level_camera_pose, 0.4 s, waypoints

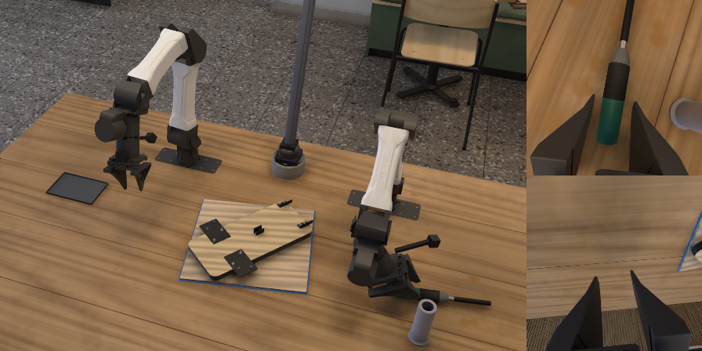R -327 1037 1188, -6 91 -42, 99 -1 -15, 40. L 376 1111 918, 52 85 -8, -15 1 -99, 48. Camera 1150, 1 64 77, 100 -1 0
R418759547494591458599499485040 L594778479552585492485501401048

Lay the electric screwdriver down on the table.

L594765479552585491485499401048
